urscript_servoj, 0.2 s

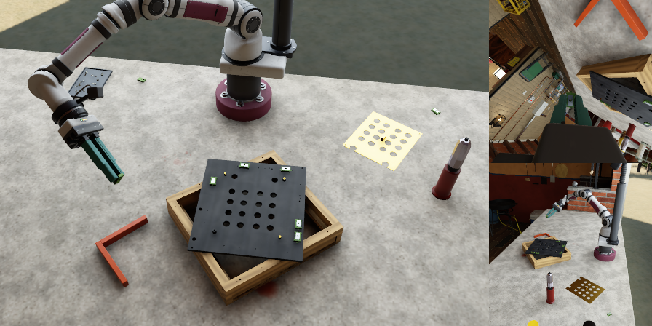R joints 43 56 60 31 98 -1, 520 -192 218, 53 70 -49, -82 27 -51, 12. Camera 1135 169 966, -67 -10 -73, -15 99 0
servoj([0.7441, 0.9797, 1.0438, 0.5362, 1.7158, -0.0207])
rq_move(217)

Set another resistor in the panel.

servoj([0.6338, 0.8908, 1.1401, 0.4358, 1.6122, 0.0258])
rq_move(255)
